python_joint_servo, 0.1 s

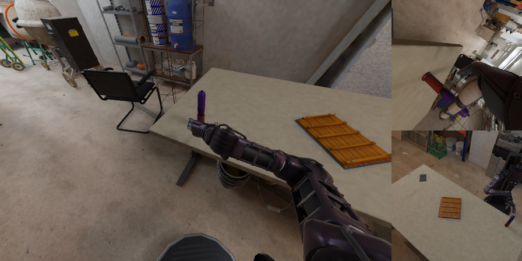R joints 50 39 -58 129 15 -73 -35, 533 -79 134, 87 -35 -34, 26 93 -27, 81, tips 13 -11 103, 17 90 104, 3 90 105, -11 90 102, -24 88 86. Torso joints 553. Base. Head -5 45. Camera 131 -9 516, 70 -6 -71, -9 -100 0
arm.servo_j([0.865, 0.687, -1.009, 2.244, 0.254, -1.278, -0.607])
arm.gripper.move(0.081)
arm.move_thumb(0.013, -0.011, 0.103)
arm.move_index(0.017, 0.090, 0.104)
arm.move_middle(0.003, 0.090, 0.105)
arm.move_ring(-0.011, 0.090, 0.102)
arm.move_little(-0.024, 0.088, 0.086)
torso.move(0.553)
base.move(0.000, 0.000, 0.000)
head.move(-0.091, 0.794)

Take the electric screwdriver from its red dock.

arm.servo_j([0.869, 0.685, -1.008, 2.234, 0.259, -1.272, -0.610])
arm.move_thumb(0.013, -0.010, 0.103)
arm.move_middle(0.003, 0.089, 0.105)
arm.move_ring(-0.010, 0.090, 0.102)
arm.move_little(-0.024, 0.087, 0.086)
